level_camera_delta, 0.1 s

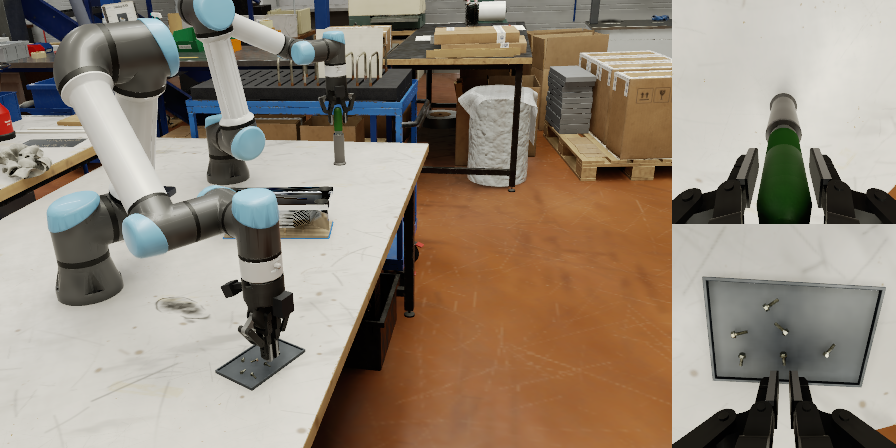R -152 653 1006, 0 100 0, 57 0 82, 9. L -17 528 2284, 1 100 0, 96 -1 27, 42. Camera 703, -2 38 92, 100 4 0

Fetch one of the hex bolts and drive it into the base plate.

R500508500500500500501 L500500500500500500500
